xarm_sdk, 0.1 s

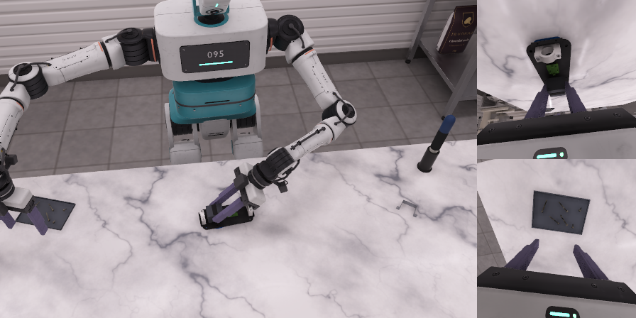R 456 -590 812, 0 0 -100, 36 93 0, 90. L 481 -51 797, 4 -70 -71, 100 6 0, 40. Base. Camera 1164 -101 1821, -65 11 -76, 16 99 0
right.set_servo_cartesian([455.7, -589.6, 811.8, -180.0, 0.0, 158.9])
right.set_gripper_position(599)
left.set_servo_cartesian([480.9, -51.2, 796.7, 179.9, 44.7, 93.5])
left.set_gripper_position(268)
base.move(0.0, 0.0, 0.0)

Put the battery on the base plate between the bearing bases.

right.set_servo_cartesian([455.6, -589.5, 811.9, -180.0, 0.0, 158.9])
left.set_servo_cartesian([480.9, -50.7, 792.2, 179.9, 44.7, 93.5])
left.set_gripper_position(202)
base.move(-0.1, 0.0, 0.0)
